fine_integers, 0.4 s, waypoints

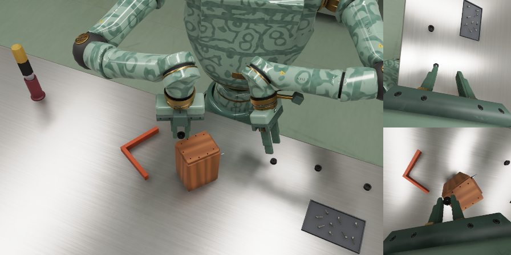R 483 -141 181, 0 0 -100, -17 99 0, 19. L 419 102 94, 36 30 -88, 90 -38 23, 44. Base. Camera 1066 -32 933, -62 -9 -78, -14 99 0
48274,-14087,18103,-2633,31285,14,1866,41879,10219,9387,-24587,-17275,-7439,4392,0,0,0

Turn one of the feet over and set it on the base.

48283,-14069,18106,-2630,31281,52,0,41301,11278,4409,-21713,-13889,-9117,4392,-3,-15,0
